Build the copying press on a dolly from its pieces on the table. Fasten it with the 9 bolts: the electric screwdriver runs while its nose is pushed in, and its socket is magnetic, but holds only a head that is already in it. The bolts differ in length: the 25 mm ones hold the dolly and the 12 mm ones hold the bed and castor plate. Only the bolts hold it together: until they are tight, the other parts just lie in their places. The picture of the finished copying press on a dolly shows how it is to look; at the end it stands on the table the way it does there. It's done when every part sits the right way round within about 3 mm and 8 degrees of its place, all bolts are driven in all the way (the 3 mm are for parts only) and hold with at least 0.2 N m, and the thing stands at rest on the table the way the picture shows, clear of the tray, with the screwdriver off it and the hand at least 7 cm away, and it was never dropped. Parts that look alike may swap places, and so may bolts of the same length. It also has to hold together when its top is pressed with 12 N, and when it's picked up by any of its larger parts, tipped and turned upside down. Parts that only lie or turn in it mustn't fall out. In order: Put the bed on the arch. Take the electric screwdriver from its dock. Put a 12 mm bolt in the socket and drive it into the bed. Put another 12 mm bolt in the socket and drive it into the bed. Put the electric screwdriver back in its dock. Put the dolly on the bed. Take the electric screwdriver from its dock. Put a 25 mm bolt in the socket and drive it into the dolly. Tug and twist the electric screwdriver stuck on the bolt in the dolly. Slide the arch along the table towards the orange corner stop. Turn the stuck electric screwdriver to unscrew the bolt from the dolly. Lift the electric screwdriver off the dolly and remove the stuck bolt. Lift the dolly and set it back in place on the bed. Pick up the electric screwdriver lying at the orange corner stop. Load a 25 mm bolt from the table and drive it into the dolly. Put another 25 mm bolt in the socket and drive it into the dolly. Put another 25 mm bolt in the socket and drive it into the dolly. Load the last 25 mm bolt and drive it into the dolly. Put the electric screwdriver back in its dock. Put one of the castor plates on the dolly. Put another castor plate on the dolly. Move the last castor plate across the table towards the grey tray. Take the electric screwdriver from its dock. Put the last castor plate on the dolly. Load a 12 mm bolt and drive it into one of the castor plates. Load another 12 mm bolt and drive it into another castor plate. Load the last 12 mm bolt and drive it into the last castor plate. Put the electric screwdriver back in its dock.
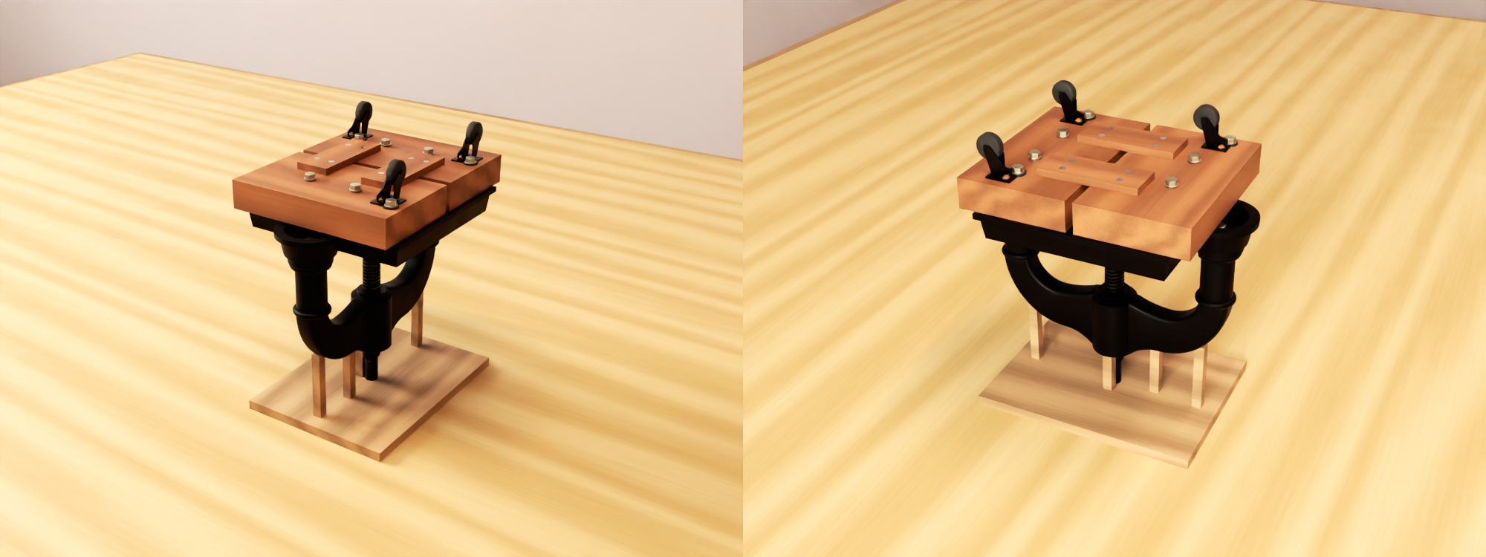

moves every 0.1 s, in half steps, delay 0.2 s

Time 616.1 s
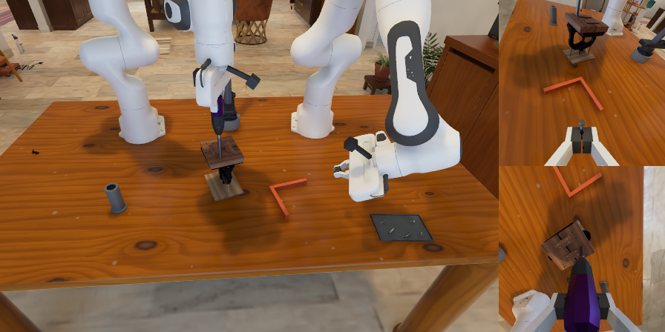C539 R481586422499600498481498402032e401498504 L561628408418549531523478595001e581515470

R500510500 L429482526497504537500
L429482526497504537500
L432484526497504534500
L434484524497502531500
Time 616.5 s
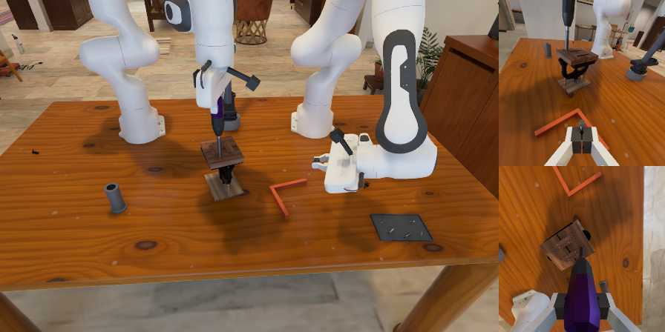C539 R481586421499600498480498402032e401498504 L546623414410526534532488594001e580516468

R499508501 L438484523499502527500
L448486522500500520500
R500510500 L459490516500500511500
L472492509500500506500
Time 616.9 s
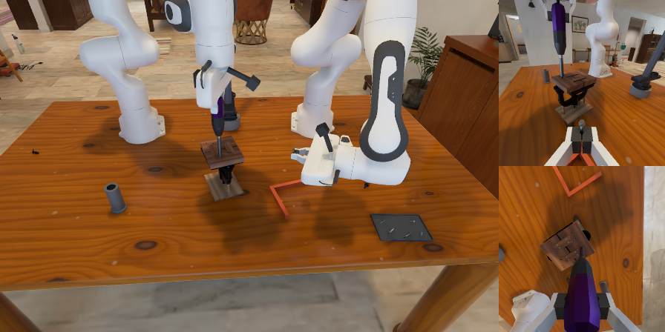C539 R481586421499600498480498402032e401498504 L530619419407504536536498593001e579518466

L483494506
L492496503
hold
hold
